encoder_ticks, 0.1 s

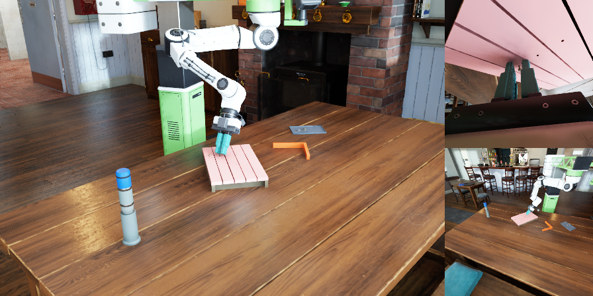R joints 143 92 -115 122 -137 63 -91, 330 -443 54, -2 -52 -85, 100 -4 0, 13. Torso joints 373. Base. Camera 962 -1735 625, -41 84 -36, 90 42 -3
3671,3094,737,3441,490,2762,1009,13,373,0,0,2048

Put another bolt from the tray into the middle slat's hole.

3671,3094,737,3441,491,2762,1009,13,373,0,0,2048
